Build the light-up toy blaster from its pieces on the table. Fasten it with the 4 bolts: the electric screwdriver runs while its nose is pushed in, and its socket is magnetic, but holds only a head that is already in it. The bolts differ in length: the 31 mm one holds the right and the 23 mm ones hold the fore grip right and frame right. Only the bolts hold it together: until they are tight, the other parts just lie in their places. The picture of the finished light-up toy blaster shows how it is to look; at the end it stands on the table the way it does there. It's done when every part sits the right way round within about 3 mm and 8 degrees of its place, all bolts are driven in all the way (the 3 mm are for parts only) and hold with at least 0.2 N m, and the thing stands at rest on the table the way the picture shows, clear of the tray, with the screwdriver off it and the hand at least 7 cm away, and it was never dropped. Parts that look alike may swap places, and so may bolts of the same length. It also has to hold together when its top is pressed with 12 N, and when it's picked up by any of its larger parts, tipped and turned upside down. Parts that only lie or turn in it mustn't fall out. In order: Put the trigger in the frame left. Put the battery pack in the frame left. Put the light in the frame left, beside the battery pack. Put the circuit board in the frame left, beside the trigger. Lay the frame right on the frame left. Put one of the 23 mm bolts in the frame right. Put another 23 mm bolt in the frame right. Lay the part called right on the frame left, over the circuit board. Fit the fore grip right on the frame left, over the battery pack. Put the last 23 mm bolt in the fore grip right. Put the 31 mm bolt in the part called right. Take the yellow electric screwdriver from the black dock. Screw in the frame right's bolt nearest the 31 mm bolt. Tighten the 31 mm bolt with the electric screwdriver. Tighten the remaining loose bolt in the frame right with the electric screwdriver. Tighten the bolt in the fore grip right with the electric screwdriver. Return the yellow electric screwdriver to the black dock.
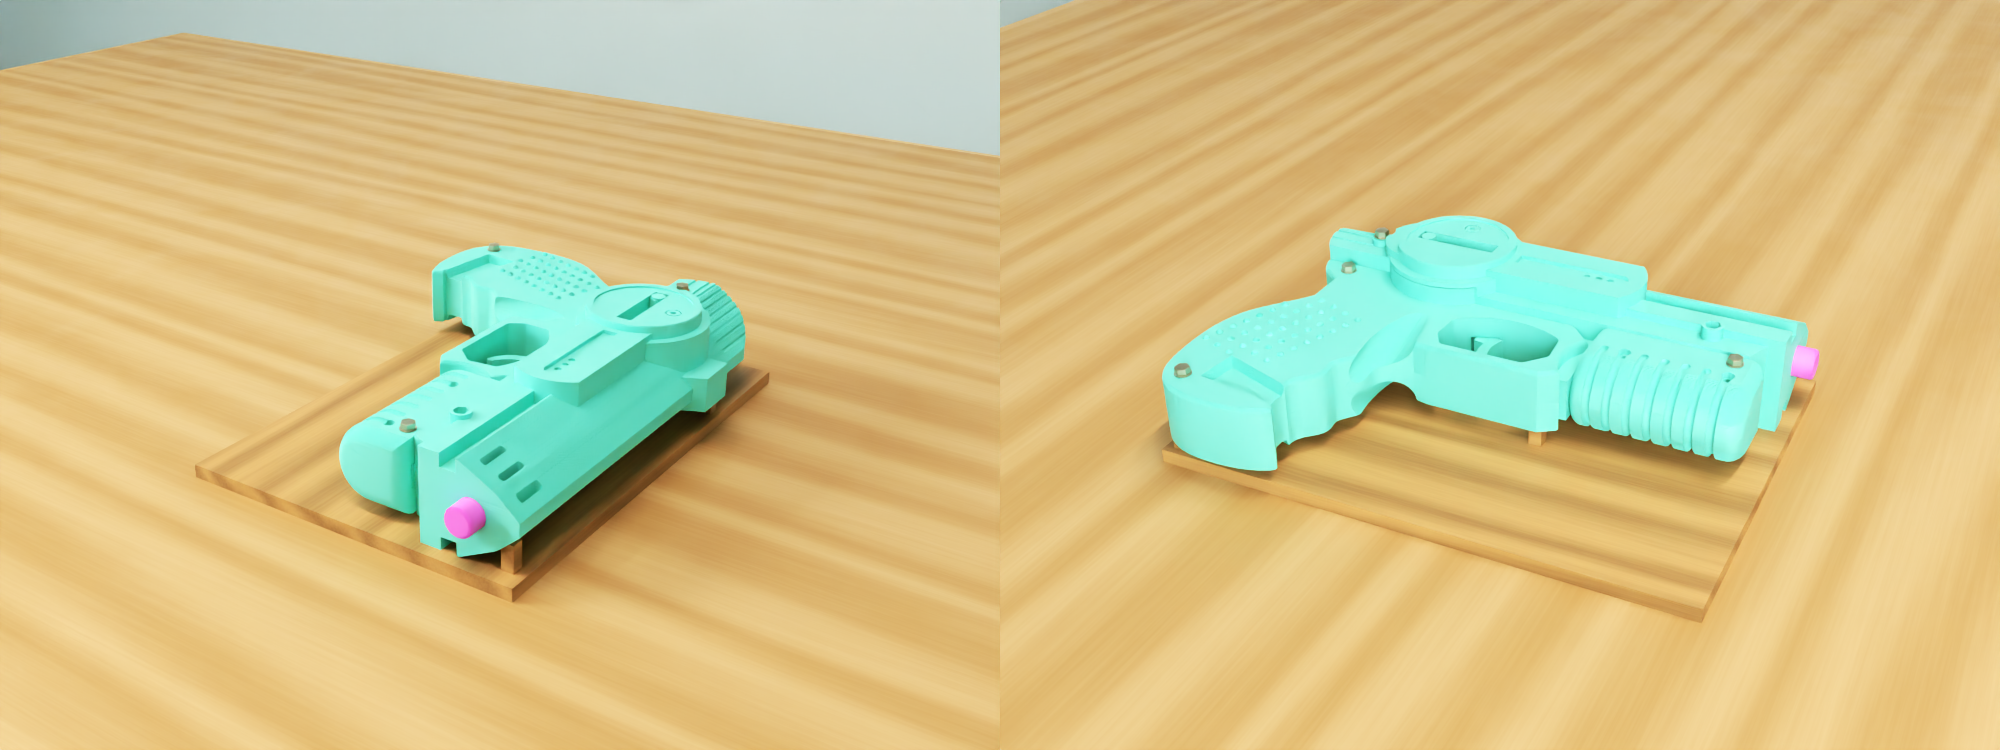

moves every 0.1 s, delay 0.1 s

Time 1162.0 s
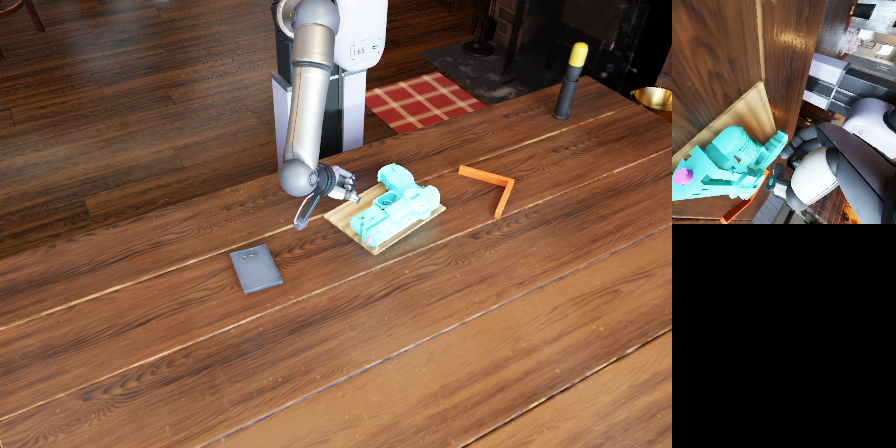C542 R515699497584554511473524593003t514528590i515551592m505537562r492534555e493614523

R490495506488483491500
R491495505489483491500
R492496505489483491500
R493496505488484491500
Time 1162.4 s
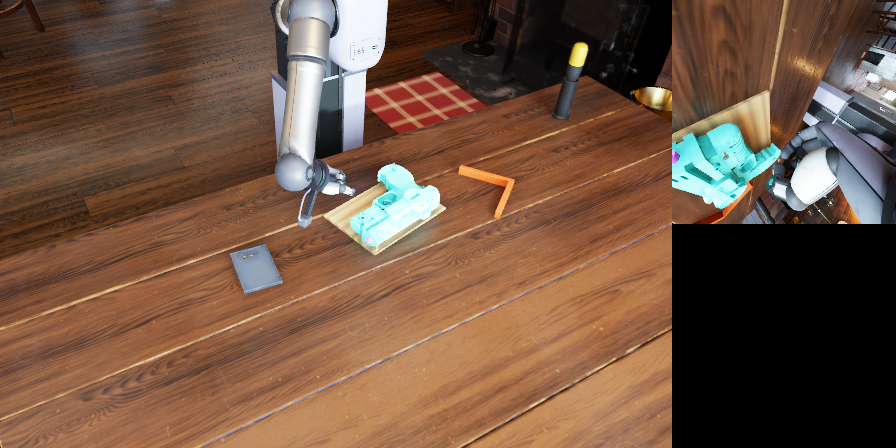C542 R511697500586546522458541581003t514528590i515551592m505537562r492534555e491612524

R493495504488484491500
R493495504488484490500
R493495503488483490500
R494495502488483491500
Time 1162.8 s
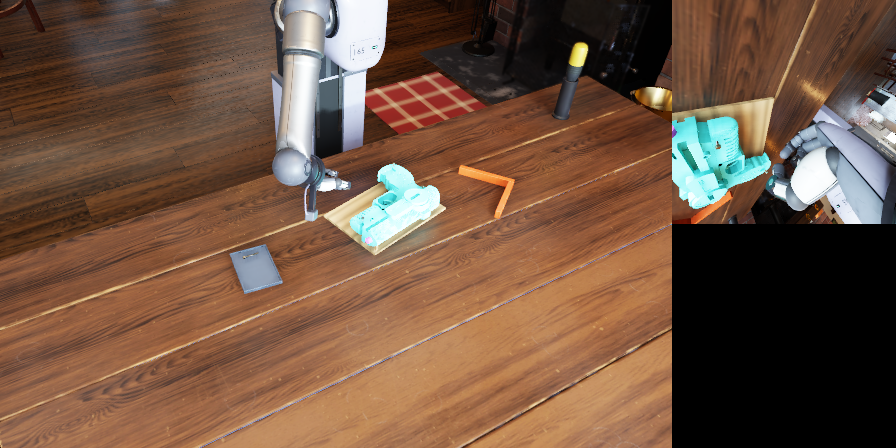C542 R508696501586540533449557564003t514528590i515551592m505537562r492534555e489609525

R494495501488484491500e497493503
R494496501488484491500
R493496501487484491500
R494496500487484491500
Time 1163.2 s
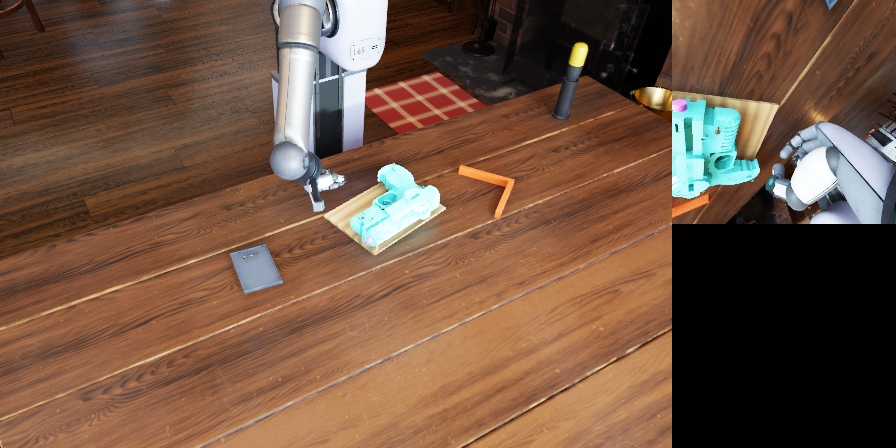C542 R506694502582536545445571544003t514528590i515551592m505537562r492534555e487607526

R494495499487484491500
R495496499488485491500
R495496498488486492500
R496496498490487493500
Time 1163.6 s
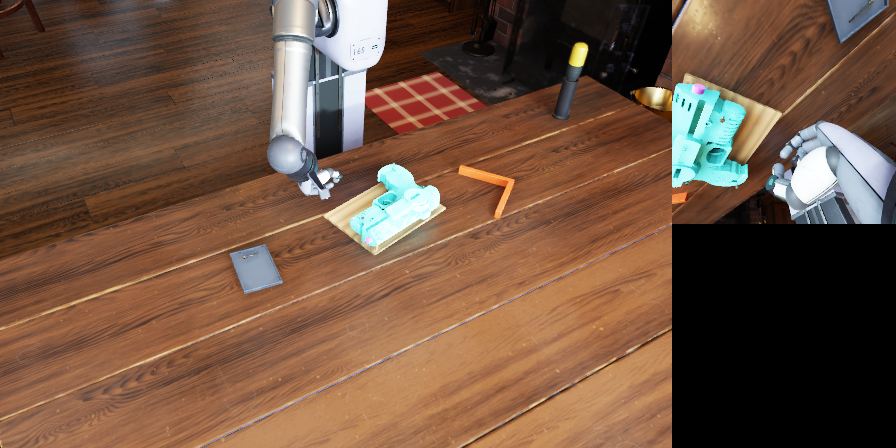C542 R503693501576534555448583521003t514528590i515551592m505537562r492534555e484604527

R497497498491489494500
R498497499494492496500
hold
R500499501499499499500
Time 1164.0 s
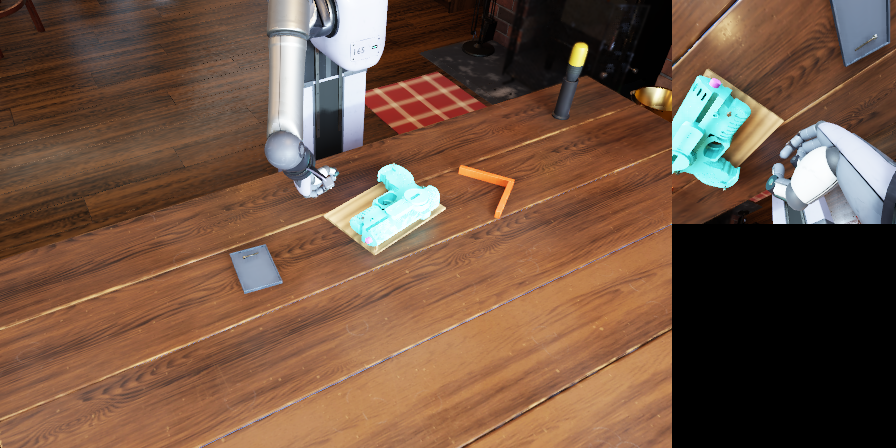C542 R502692501571535561453588504003t514528590i515551592m505537562r492534555e482603528

hold
hold
hold
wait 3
B493495500
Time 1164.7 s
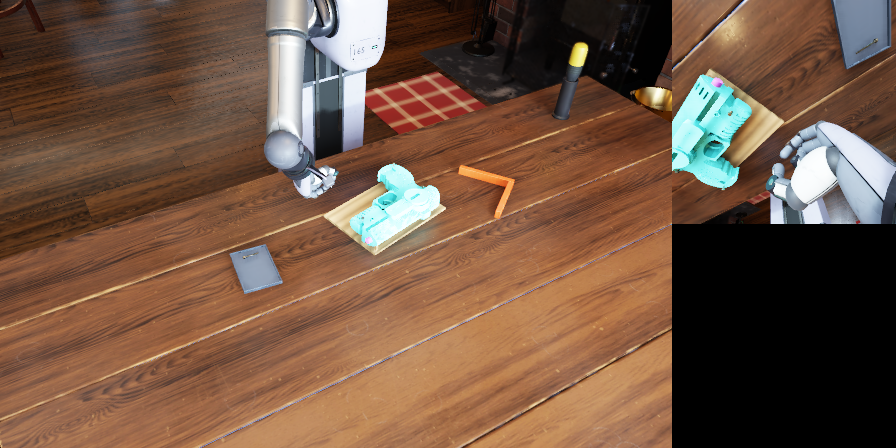C542 R502692501571535562454588503003t514528590i515551592m505537562r492534555e481602528

B481486500
B469477500
B463472500
B464473500
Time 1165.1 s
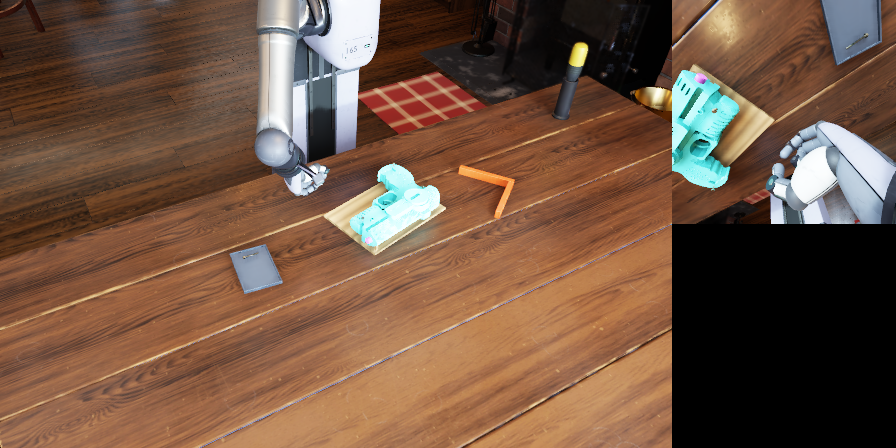C542 R494692504570535562453588503003t514528590i515551592m505537562r492534555e473602532

B472479500
B485489500
hold
hold
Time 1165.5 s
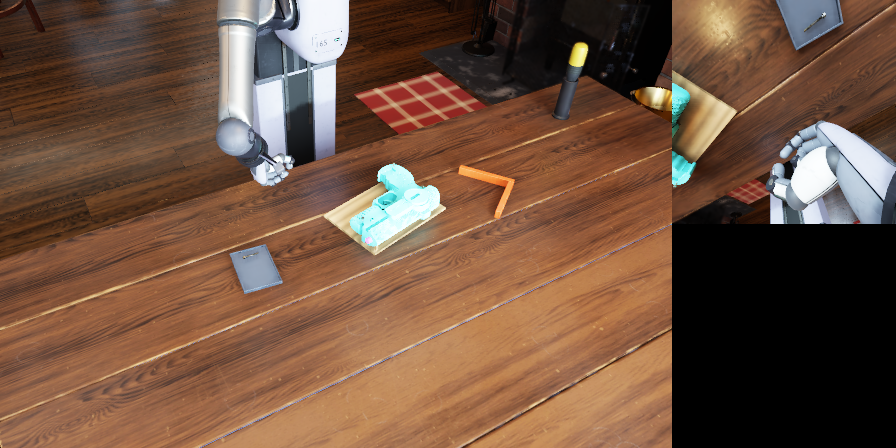C542 R479692511571535562454589503003t514528590i515551592m505537562r492534555e459602538

hold
hold
hold
hold
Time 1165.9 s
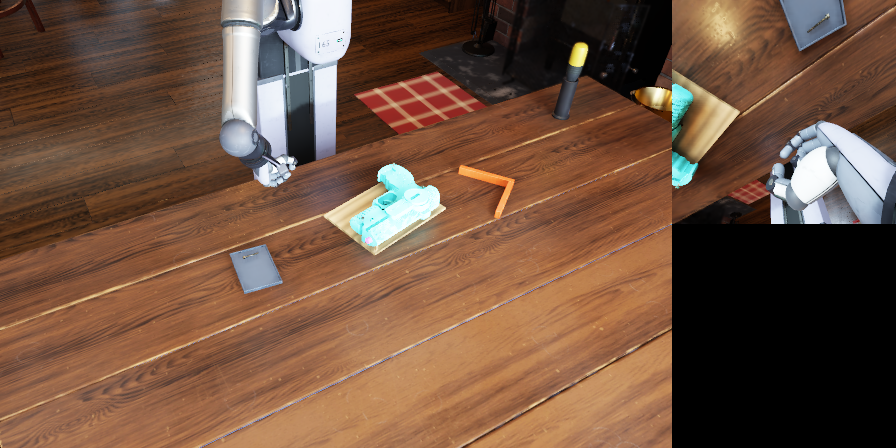C542 R480692510571535562453588503003t514528590i515551592m505537562r492534555e460602538

hold
hold
hold
hold
hold
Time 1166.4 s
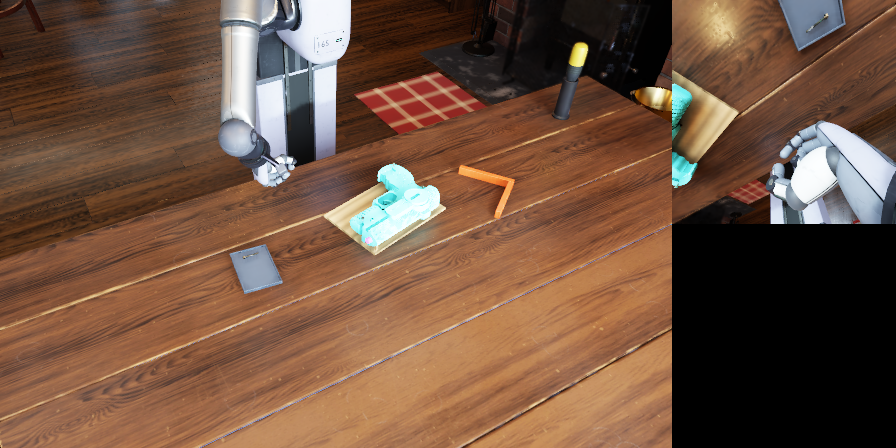C542 R480692510571535562454588503003t514528590i515551592m505537562r492534555e459602538

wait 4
R500499500499499499500
R499499498496496498500
R498499496493493497500
R497499495490490496500
R496499494488488495500
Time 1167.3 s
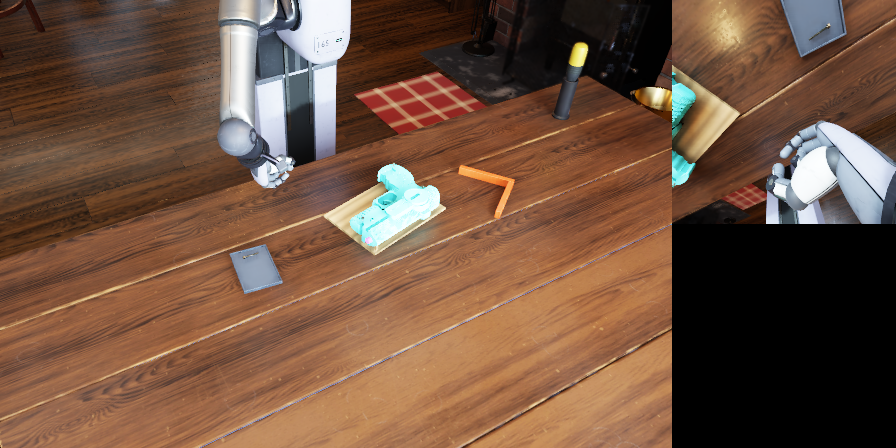C542 R479692509568536564456590496003t514528590i515551592m505537562r492534555e459602538

R494499493487486494500
R494499492486485494500
R494499491486485494500
R494499491485485494500
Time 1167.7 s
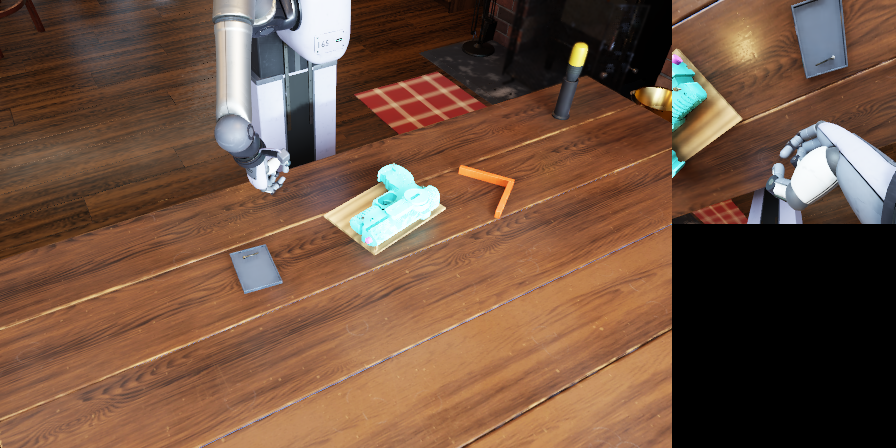C542 R477692506559542568465590475003t514528590i515551592m505537562r492534555e456601538

R494499491485485494500
R494499491485485494500
R494499490485485495500
R494499489485486495500
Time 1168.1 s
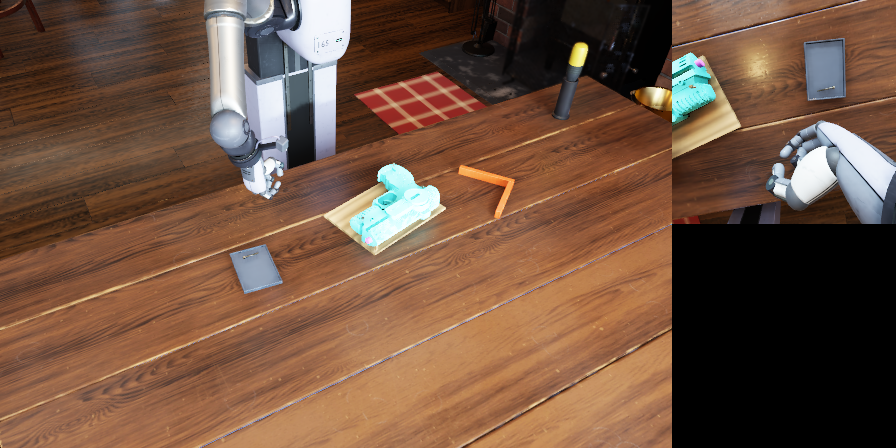C542 R474692503550551570479586453003t514528590i515551592m505537562r492534555e452600540

R493500488485486496500
R493501488485486496500
R494501487484486497500
R494501486484486497500
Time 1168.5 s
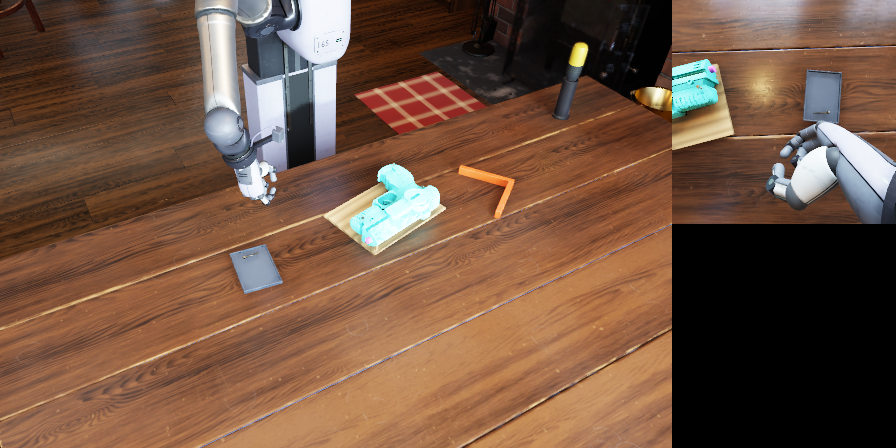C542 R472693498541561568493576436003t514528590i515551592m505537562r492534555e447600540

R493502486483486498500
R491503486483486498500
R490503486483486499500
R489503485483486500500
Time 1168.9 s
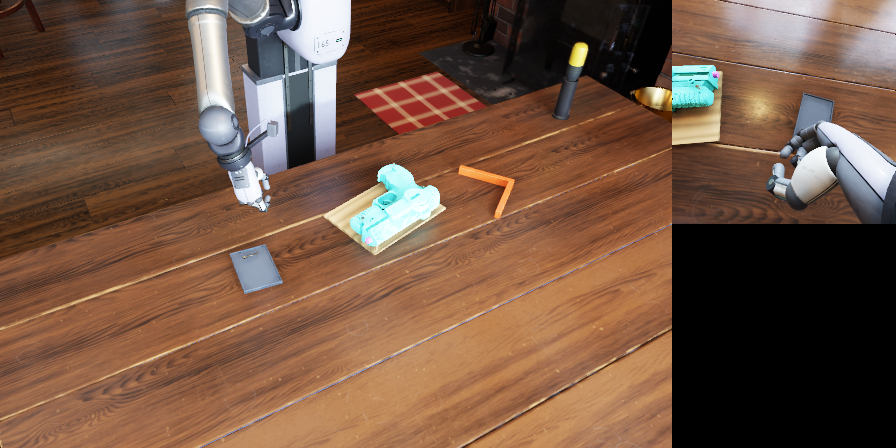C542 R468694492531573560508561421003t514528590i515551592m505537562r492534555e443600541

R490503484483486500500
R490503484483487501500
R489503484483487501500
R488504484482488502500
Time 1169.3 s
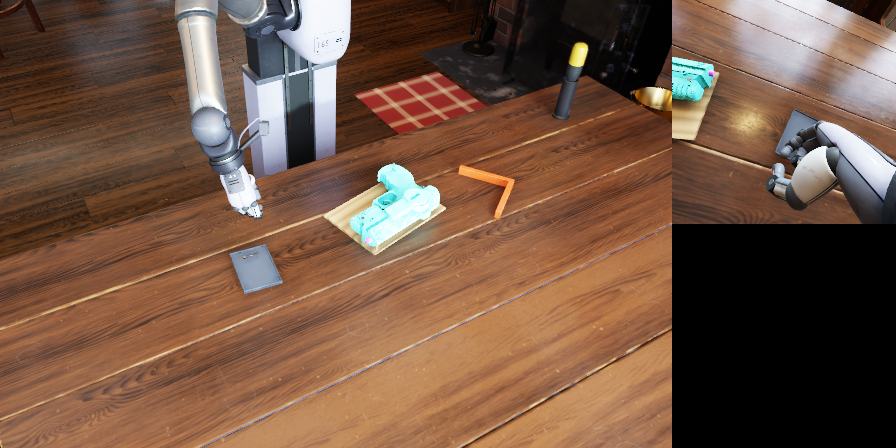C542 R464696486522585548522544413003t514528590i515551592m505537562r492534555e437602542

R488504484482488502500
R487504484482488503500
R487504483482488504500
R486504482482488504500
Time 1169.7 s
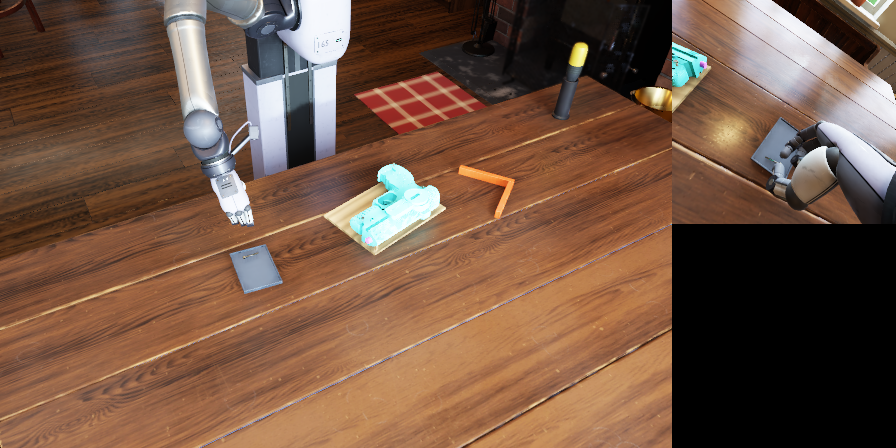C542 R459698479513594531535525410003t514528590i515551592m505537562r492534555e432604543

R485504482482489505500
R485505483482490505500
R486508484483490505500
R488513487486492505500
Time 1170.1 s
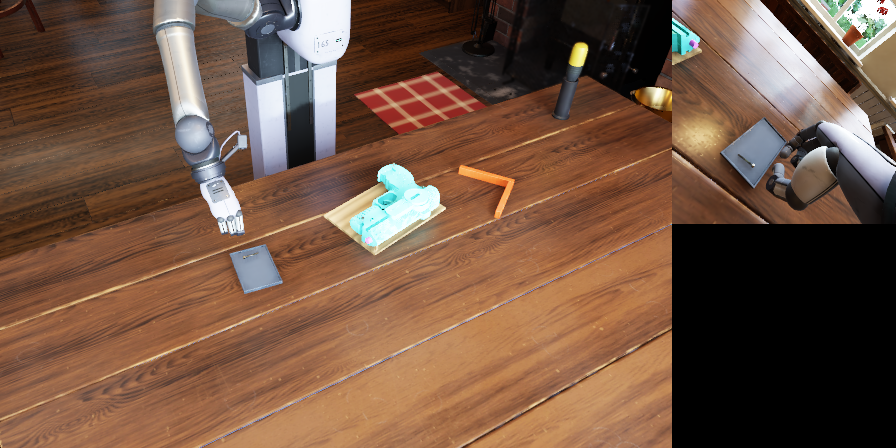C542 R453700471504599511546508412003t514528590i515551592m505537562r492534555e426608544

R491519490489494504500
R494521494493496503500
R497520498
R499515500
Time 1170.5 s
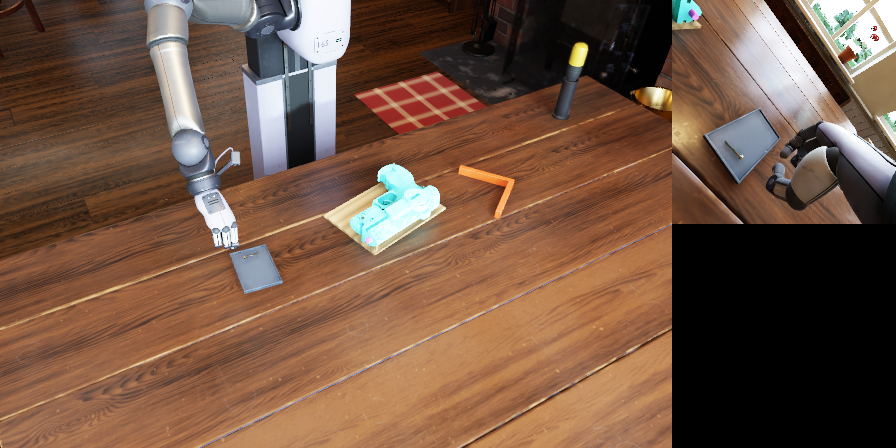C542 R450707467500600499553499415003t514528590i515551592m505537562r492534555e421615543

R500508501
hold
hold
hold
R501499501
